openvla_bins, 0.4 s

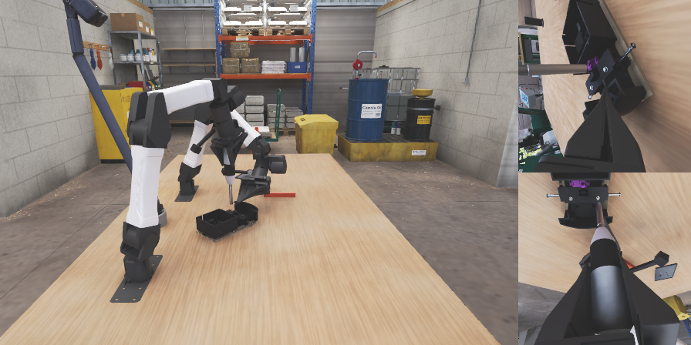R -105 -30 1055, 21 78 60, -85 -16 51, 36. L -72 98 1151, -24 74 -63, 14 67 73, 0. Camera 498, -1 -96 -30

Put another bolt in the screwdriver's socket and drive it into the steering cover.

128 128 128 128 128 128 89 129 120 132 136 131 125 0
